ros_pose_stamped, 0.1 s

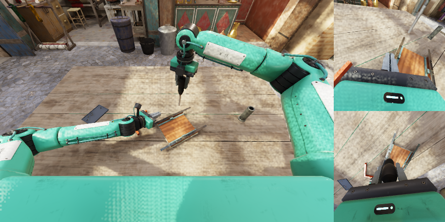R 585 -72 269, -1 0 -100, -50 -87 1, 37. L 541 51 82, 65 -66 -39, -68 -73 11, 2. Base. Head 0 52. Camera 131 1 642, 61 0 -79, 0 -100 0
right_pose: {position: {x: 0.5854, y: -0.0723, z: 0.2690}, orientation: {x: 0.966, y: -0.260, z: -0.007, w: 0.001}}
right_gripper: {position: 0.0373}
left_pose: {position: {x: 0.5406, y: 0.0510, z: 0.0822}, orientation: {x: 0.786, y: -0.276, z: 0.497, w: 0.243}}
left_gripper: {position: 0.0018}
base: {forward: 0.0000, left: 0.0000, turn_left: 0.000}
head: {pan: 0.000, tilt: 0.908}

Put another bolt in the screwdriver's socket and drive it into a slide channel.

right_pose: {position: {x: 0.5852, y: -0.0723, z: 0.2700}, orientation: {x: 0.966, y: -0.260, z: -0.007, w: 0.001}}
right_gripper: {position: 0.0279}
left_pose: {position: {x: 0.5411, y: -0.0012, z: 0.0836}, orientation: {x: 0.735, y: -0.291, z: 0.560, w: 0.248}}
left_gripper: {position: 0.0001}
base: {forward: 0.0000, left: 0.0002, turn_left: 0.000}
head: {pan: 0.002, tilt: 0.908}
